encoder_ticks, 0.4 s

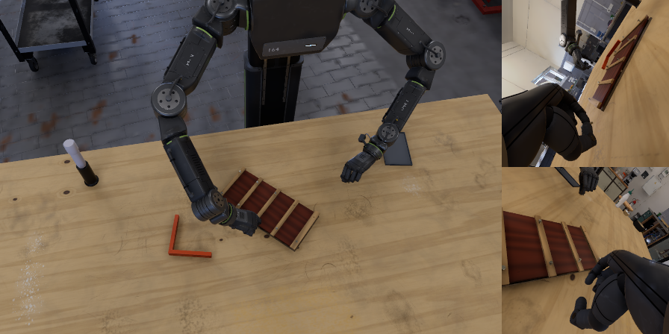R joints 68 41 -94 59 126 -55 -84, 563 -227 78, 0 0 -100, 12 99 0, 12, tips 14 22 90, 14 56 92, 5 36 62, -8 34 55, -18 33 50. L joints 22 54 -62 101 -39 9 64, 456 129 58, 46 -33 -82, -27 83 -49, 0, tips 15 -32 90, 16 -43 92, 5 -36 59, -8 -35 52, -18 -33 47. Torso joints 771. Base. Camera 1075 -312 1200, -54 10 -84, 18 98 1
2827,2513,976,2724,3480,1424,1092,12,14,22,90,14,56,92,5,36,62,-8,34,55,-18,33,50,2295,2665,1346,3193,1609,2154,2777,0,15,-32,90,16,-43,92,5,-36,59,-8,-35,52,-18,-33,47,771,0,0,2048

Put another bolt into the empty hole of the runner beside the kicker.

2827,2513,976,2723,3481,1424,1092,12,14,22,90,15,57,92,5,36,62,-8,34,55,-18,33,50,2326,2573,1372,3103,1538,2318,2679,0,15,-34,89,16,-42,91,5,-37,59,-8,-35,51,-18,-33,47,771,0,0,2048
